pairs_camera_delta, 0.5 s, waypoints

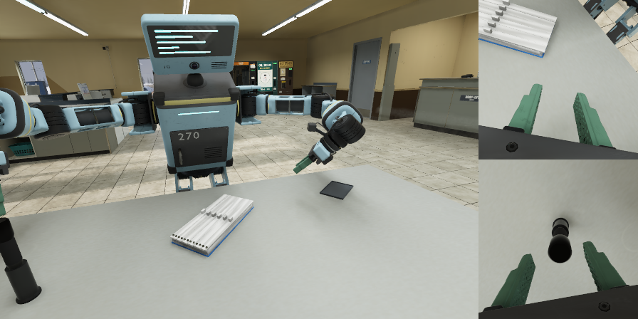R -523 101 485, 1 97 22, -93 -7 35, 60. L 213 28 835, -63 59 50, 41 -29 87, 40. Base. Camera 474, -4 -95 -32

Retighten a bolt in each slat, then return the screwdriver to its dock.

done
